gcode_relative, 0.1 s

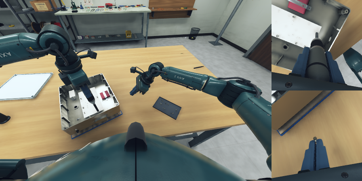R 492 21 69, 0 57 -82, 100 0 0, 2. L 379 208 206, 1 -1 -100, -76 -65 -1, 29. Base. Head 0 48. Camera 108 0 517, 67 0 -74, 0 -100 0

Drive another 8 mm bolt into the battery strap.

T1 G91 G1 X0.0 Y0.0 Z0.0 A0.0 B0.0 C0.0 S0.0
T2 G91 G1 X-0.3 Y0.0 Z1.0 A0.0 B0.0 C0.0 S15.6
